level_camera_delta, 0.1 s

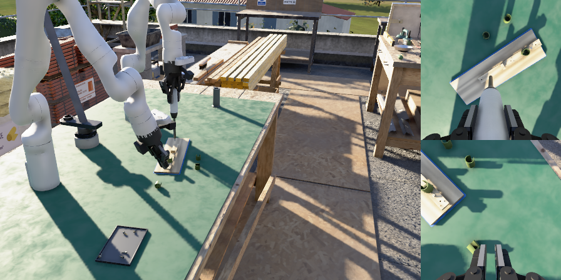R -154 585 1089, 28 93 25, 65 1 -76, 10. L -139 456 1386, 0 100 -1, -61 -1 -79, 32. Camera 702, 0 42 91, 100 -1 0

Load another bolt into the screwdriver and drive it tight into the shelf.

R498499494490508511500 L498509511500500500468
